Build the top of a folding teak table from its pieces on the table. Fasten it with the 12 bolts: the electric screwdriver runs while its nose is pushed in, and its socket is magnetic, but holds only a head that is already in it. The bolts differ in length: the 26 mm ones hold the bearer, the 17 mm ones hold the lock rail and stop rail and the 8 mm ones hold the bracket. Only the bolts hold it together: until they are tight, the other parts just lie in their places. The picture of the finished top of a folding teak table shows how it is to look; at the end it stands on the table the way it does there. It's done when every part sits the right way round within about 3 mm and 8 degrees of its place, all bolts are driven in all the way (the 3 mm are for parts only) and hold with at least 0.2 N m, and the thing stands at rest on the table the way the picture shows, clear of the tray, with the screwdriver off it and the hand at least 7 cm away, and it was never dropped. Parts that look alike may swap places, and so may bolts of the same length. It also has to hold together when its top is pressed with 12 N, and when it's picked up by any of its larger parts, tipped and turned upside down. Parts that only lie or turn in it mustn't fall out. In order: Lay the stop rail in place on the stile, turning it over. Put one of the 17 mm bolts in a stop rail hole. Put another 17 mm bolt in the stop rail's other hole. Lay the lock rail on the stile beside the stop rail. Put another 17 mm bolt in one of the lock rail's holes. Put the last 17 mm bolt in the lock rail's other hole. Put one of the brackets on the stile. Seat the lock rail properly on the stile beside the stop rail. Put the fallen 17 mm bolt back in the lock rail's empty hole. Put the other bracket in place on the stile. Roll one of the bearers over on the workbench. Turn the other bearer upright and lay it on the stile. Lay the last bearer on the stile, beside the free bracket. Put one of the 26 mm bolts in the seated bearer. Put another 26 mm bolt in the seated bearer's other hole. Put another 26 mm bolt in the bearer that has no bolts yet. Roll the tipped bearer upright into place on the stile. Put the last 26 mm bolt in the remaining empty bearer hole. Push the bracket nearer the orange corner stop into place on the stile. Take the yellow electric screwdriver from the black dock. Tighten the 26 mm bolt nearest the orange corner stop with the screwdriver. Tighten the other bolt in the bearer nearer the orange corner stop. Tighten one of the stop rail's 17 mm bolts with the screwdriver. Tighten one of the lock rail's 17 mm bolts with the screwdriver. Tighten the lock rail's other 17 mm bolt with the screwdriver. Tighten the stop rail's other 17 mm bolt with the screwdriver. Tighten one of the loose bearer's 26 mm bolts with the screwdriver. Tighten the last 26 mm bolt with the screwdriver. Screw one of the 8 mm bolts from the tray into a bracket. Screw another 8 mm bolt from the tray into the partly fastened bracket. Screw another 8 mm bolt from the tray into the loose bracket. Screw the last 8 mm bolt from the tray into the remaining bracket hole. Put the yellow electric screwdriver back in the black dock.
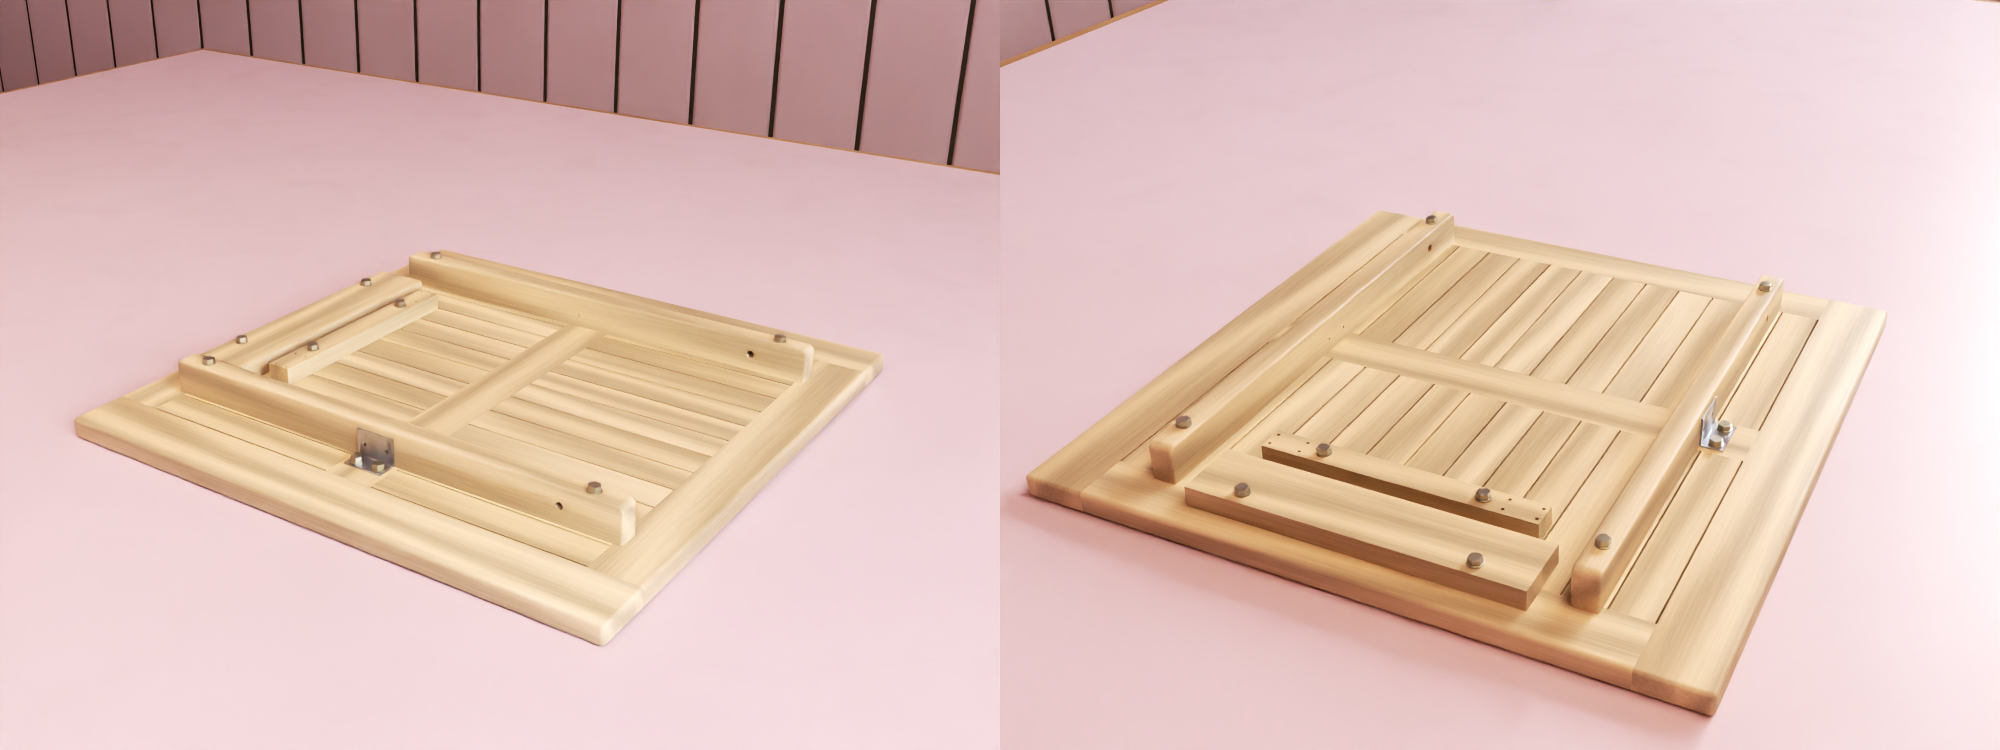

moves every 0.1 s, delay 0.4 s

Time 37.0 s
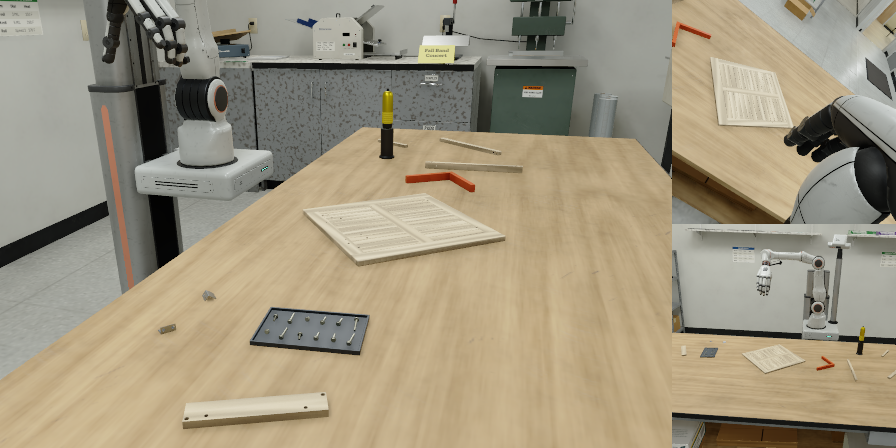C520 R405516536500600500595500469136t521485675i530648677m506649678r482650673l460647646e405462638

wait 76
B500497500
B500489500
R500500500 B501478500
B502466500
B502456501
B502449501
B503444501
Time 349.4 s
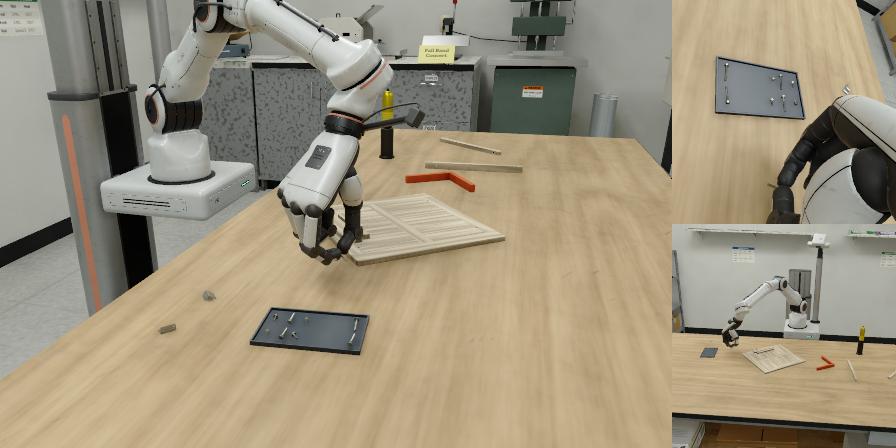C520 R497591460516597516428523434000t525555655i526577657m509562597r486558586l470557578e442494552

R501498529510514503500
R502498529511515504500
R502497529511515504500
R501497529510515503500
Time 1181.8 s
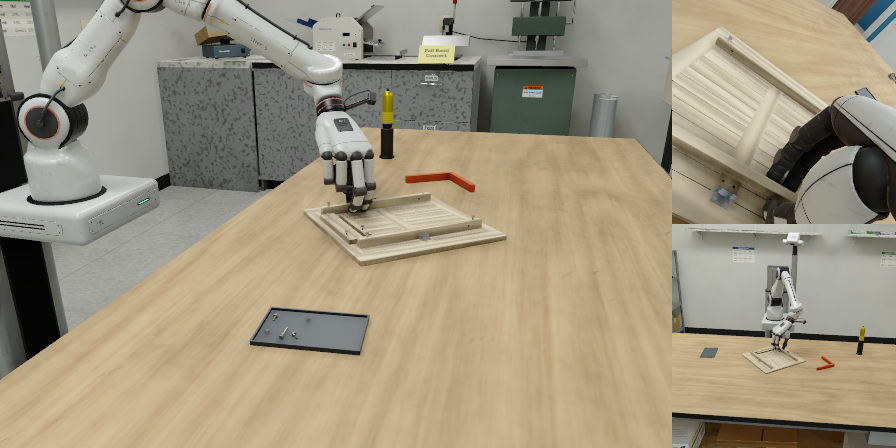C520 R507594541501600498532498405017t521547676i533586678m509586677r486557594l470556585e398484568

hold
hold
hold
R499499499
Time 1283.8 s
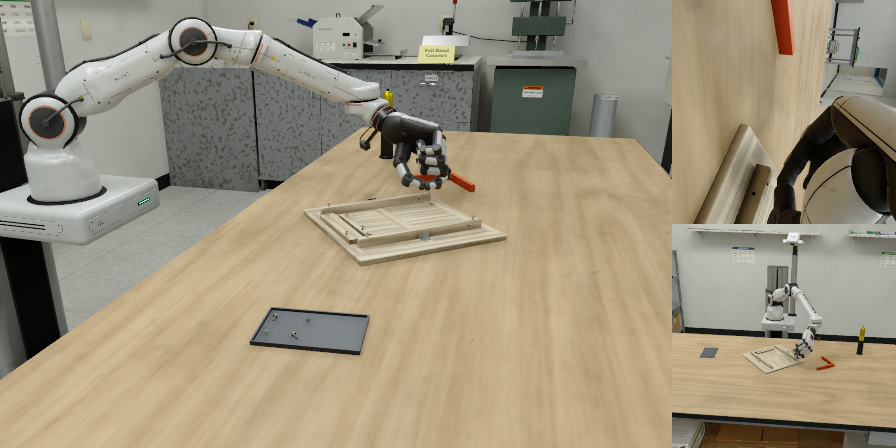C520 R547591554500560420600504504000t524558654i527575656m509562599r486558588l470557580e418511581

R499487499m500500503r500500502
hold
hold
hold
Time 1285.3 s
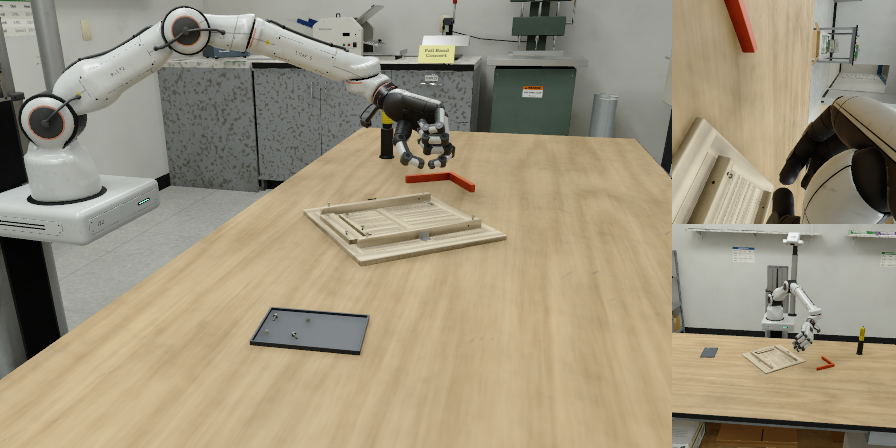C520 R547579552500565424600503503000t524553654i526581656m509562605r486557594l470556584e415505579

R500501484519503498500
R501501484519503498500
R500501484519503499500
R500500484519502499500
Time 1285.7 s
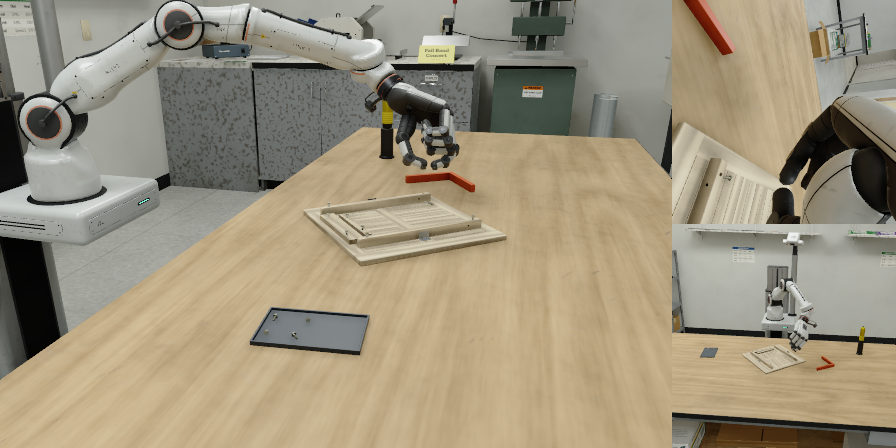C520 R548579548499582442600501500000t524553654i526581656m509562605r486557594l470556584e414502572

R501501485519502498500
R500501485518503498500
R500501487516503498500
R500501490512502499500
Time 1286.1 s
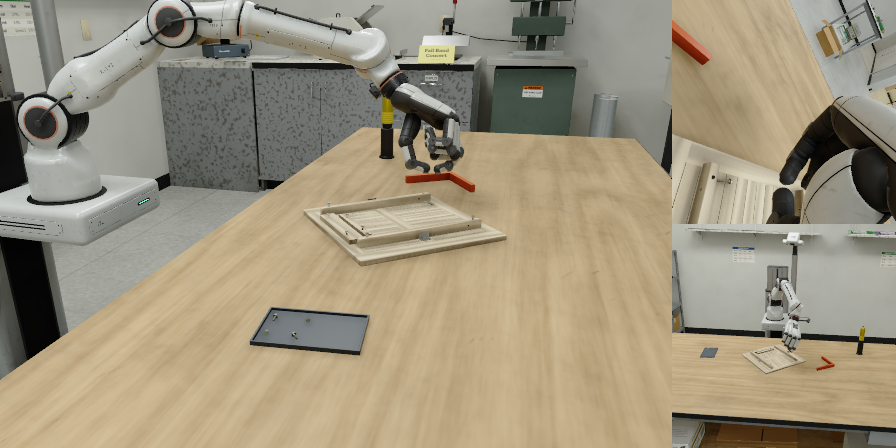C520 R549581542498594467600500495000t524553654i526581656m509562605r486557594l470556584e414502564

R499501493508501499500
R499500497
hold
R499499500501500500500
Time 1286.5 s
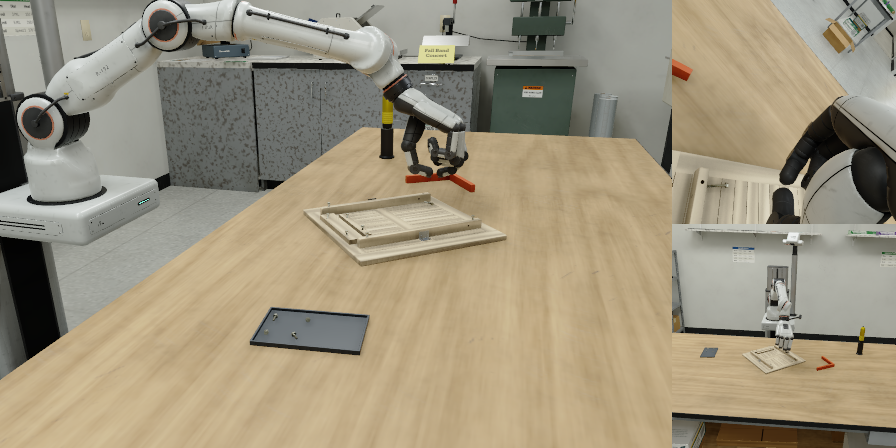C520 R549581538500600492600500492000t524553654i526581656m509562605r486557594l470556584e414503555

hold
hold
hold
hold
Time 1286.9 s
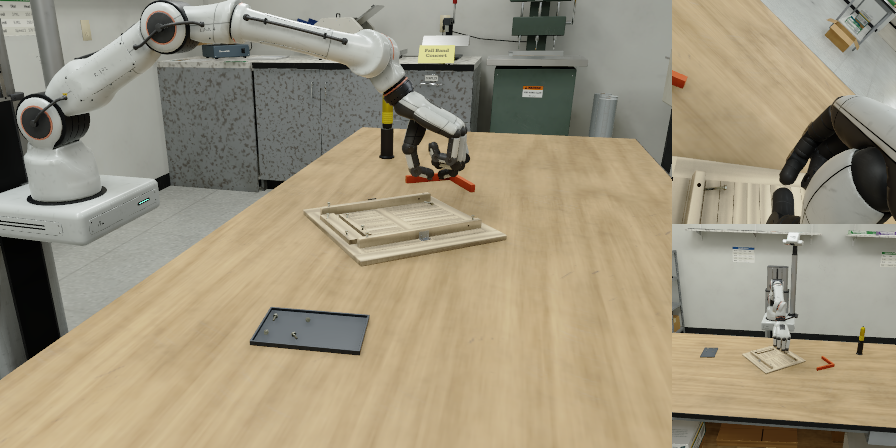C520 R549582537500600499600499491000t524553654i526581656m509562605r486557594l470556584e414504553

hold
hold
hold
R499499499
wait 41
R499500500t500499500
R501503501500494499500
R502507503500488499500
R503509503500486499500
R504509503501486499500
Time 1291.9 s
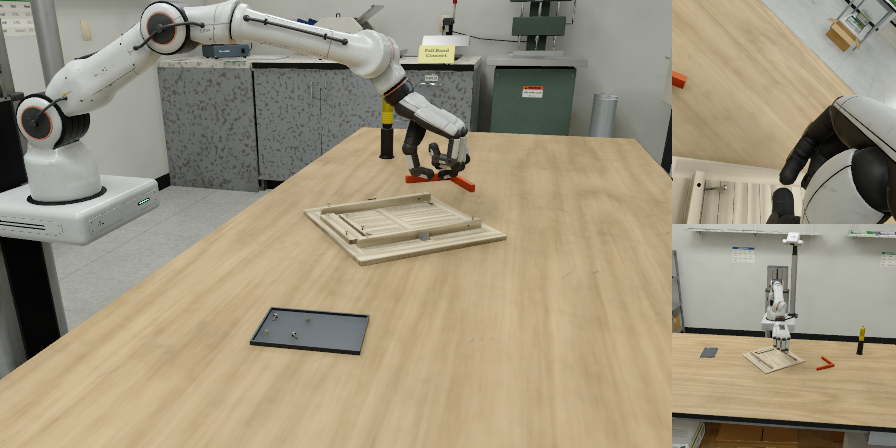C520 R549582537500600500600500491000t524553654i526581656m509562605r486557594l470556584e414504553

R504508502501486498500
R503509502501486498500
R503508502501486498500
R503508502501486499500
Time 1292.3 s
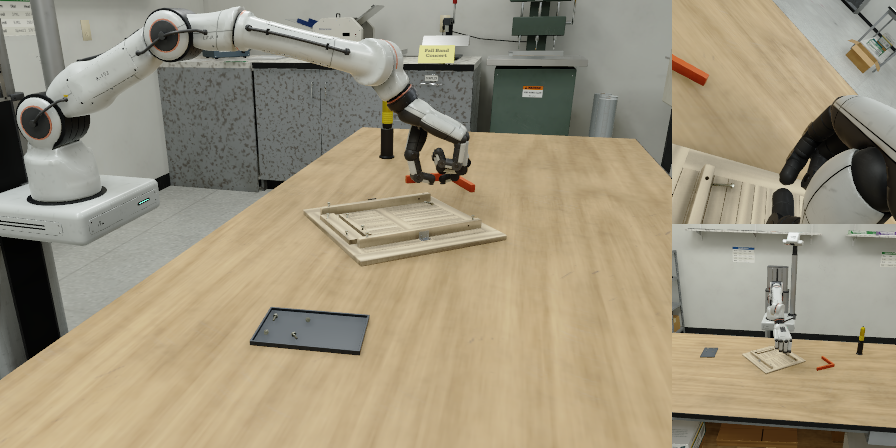C520 R551586538501600499600499508000t524552654i526581656m509562605r486557594l470556584e416507551

R501505501501491499500
hold
hold
hold
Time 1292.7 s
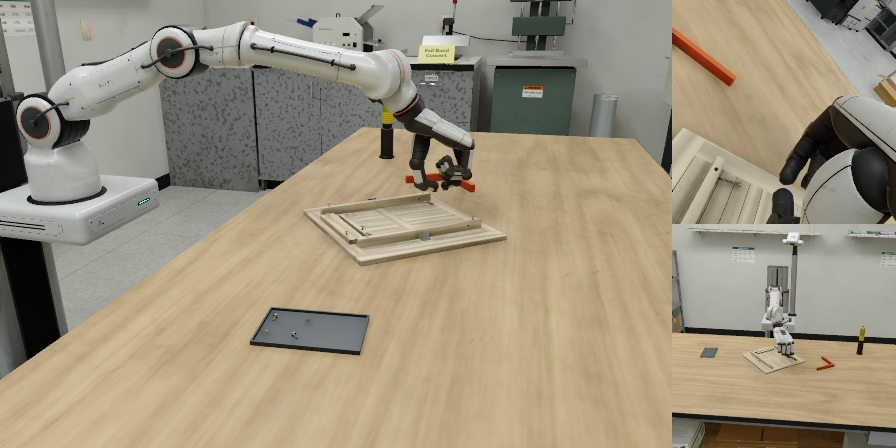C520 R553589539503600500596497527000t524552654i526581656m509562605r486557594l470556584e419515548

hold
hold
R499498500
hold
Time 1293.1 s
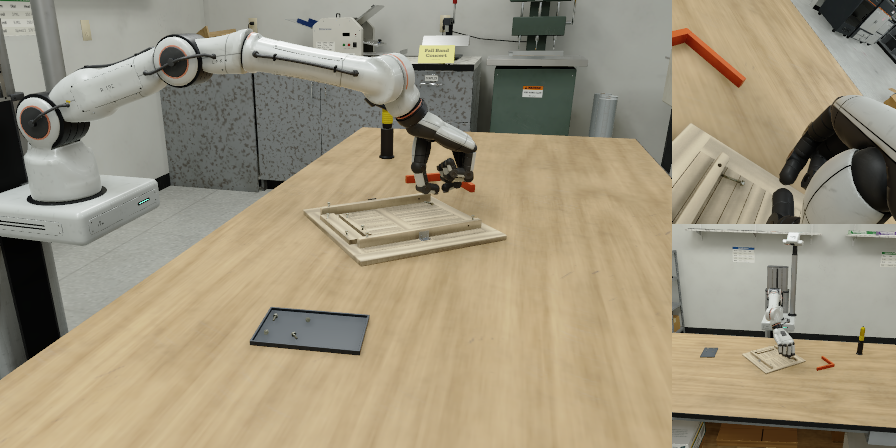C520 R553591540504600501594496534000t524552654i526581656m509562605r486557594l470556584e421520547

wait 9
R497501504
R494506512
R492509519
R492510520500500501500
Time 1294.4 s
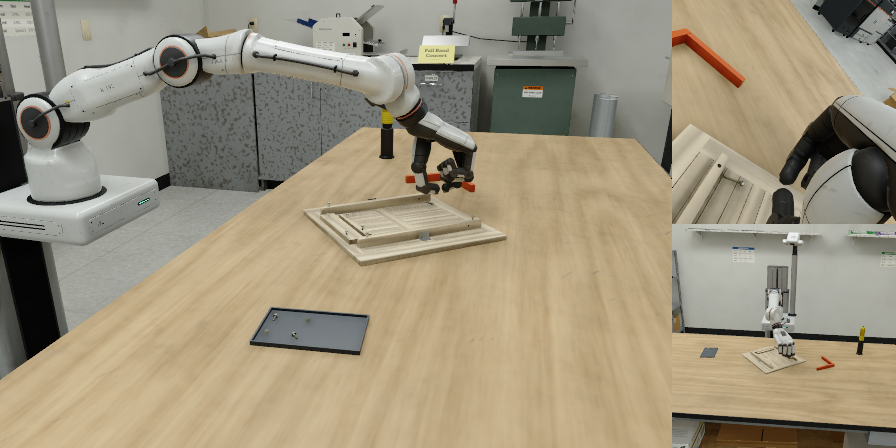C520 R554591540504600501594496534000t524552654i526581656m509562605r486557594l470556584e421520547

R493509517
R495509511
R496509505
R498508502
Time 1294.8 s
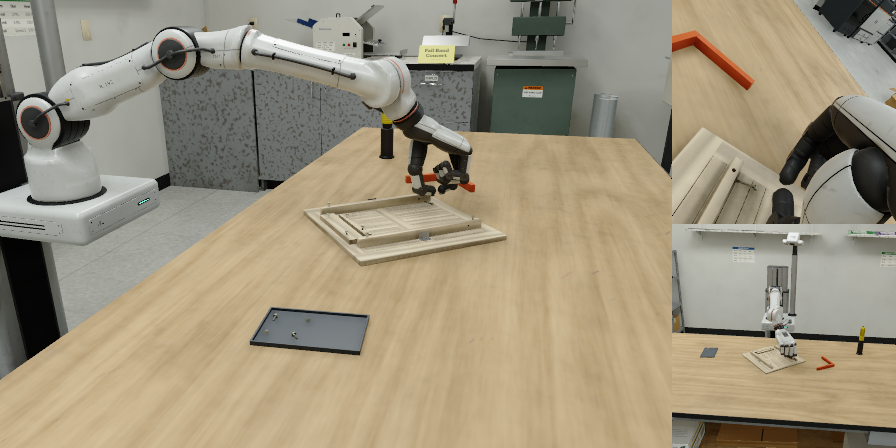C520 R552593544504600501594496534000t524552654i526581656m509562605r486557594l470556584e420515549

R499505500
R499501500
hold
hold
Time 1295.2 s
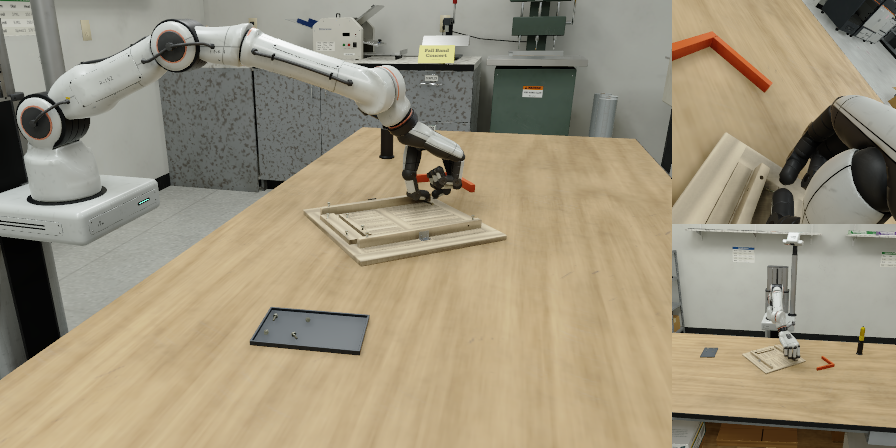C520 R550598550503600501594497534000t524552654i526581656m509562605r486557594l470556584e419513551

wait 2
R499500499
R499501499
R499502499
R499501499
R499501500
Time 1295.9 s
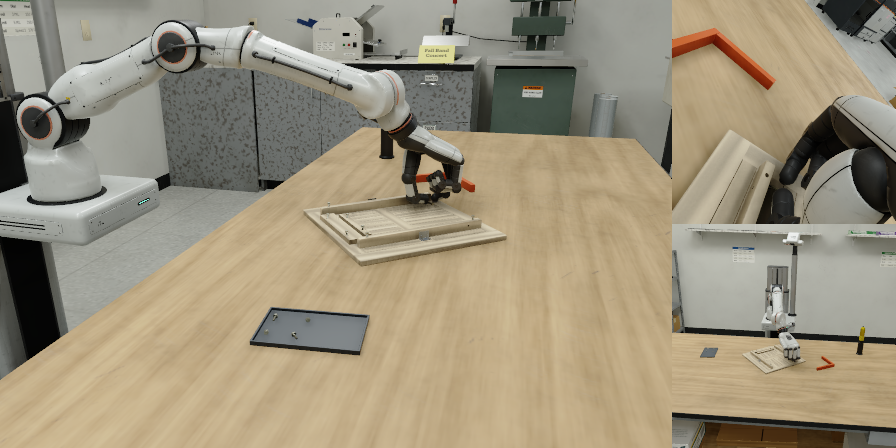C520 R550599550503600501594497534000t524552654i526581656m509562605r486557594l470556584e419513551

R499502500i500500501
hold
R498502500t500500501
Rt500504501i500497501
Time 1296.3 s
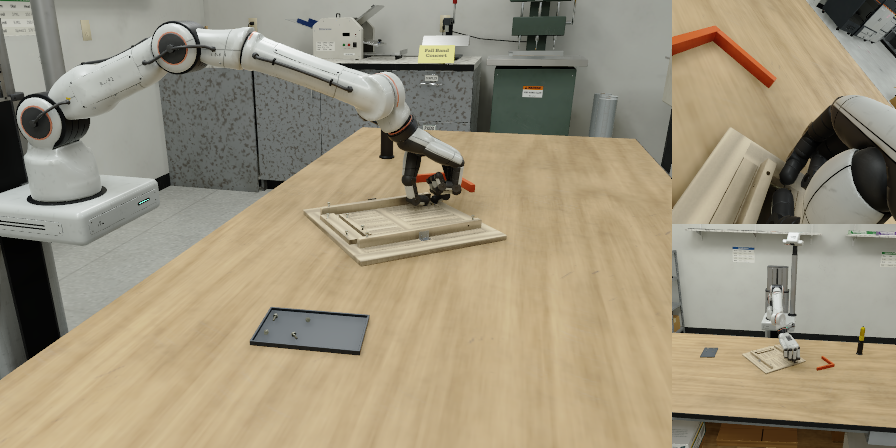C520 R550600550503600501594497534000t524552654i526581656m509562605r486557594l470556584e419513551

Ri500496501
Rt500505500
Rt500504500i500496501
Rt500500499i500499500
Rt501503498i501497499m500500497r500500497l500500498
Rt501503498i501497498m500499495r500500496l501500496
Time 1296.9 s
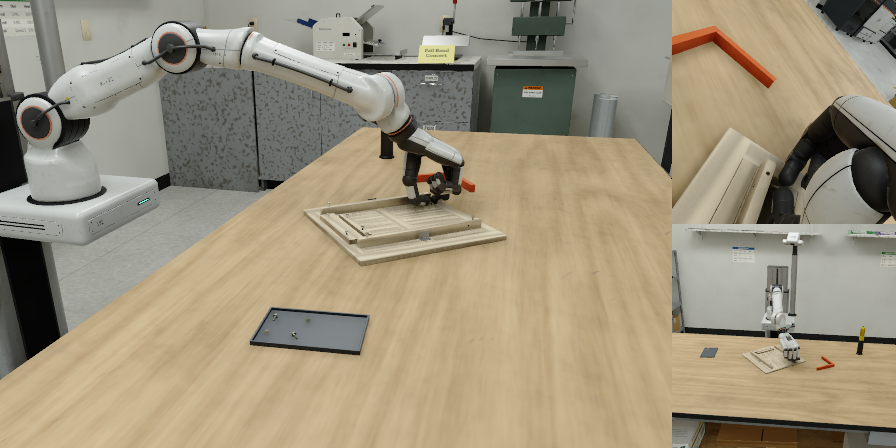C520 R550600550503600501594497534000t524554655i526579656m509562605r486557594l470556584e419513551

Ri500497499r500500496
Rm500500495r500500496l501501496
Rm500500495r500500496l500501496
Ri500499500r500501496
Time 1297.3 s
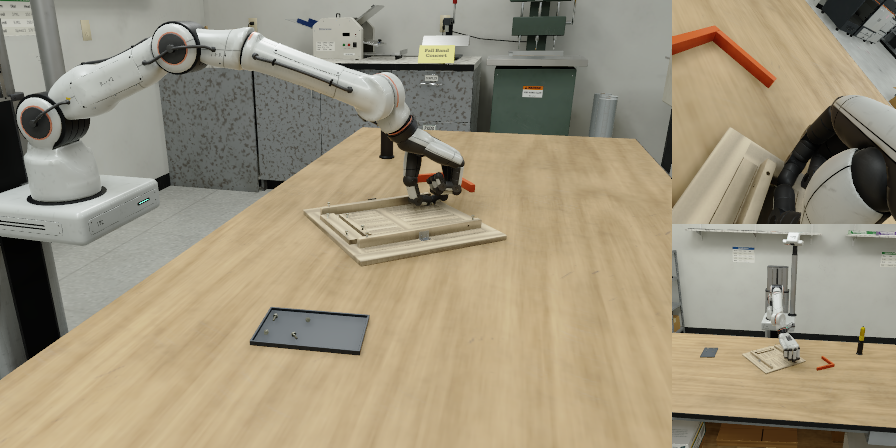C520 R550601550503600501594497534000t524557654i527575656m509562605r486557593l470556584e419514551

R498500499m500500496r500501496l500501497
R499497500t500502500m500501497
R499491500r500502498
R499486500i500499500m500501499
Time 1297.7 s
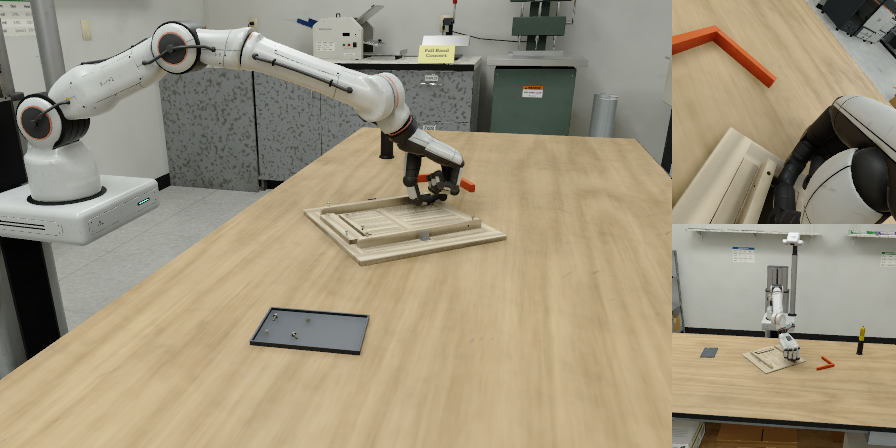C520 R550601550503600501594497534000t525558653i527574655m509562598r486557588l470557579e419513551

R499482499
R499485500
R499490500t500502499i500499500
hold
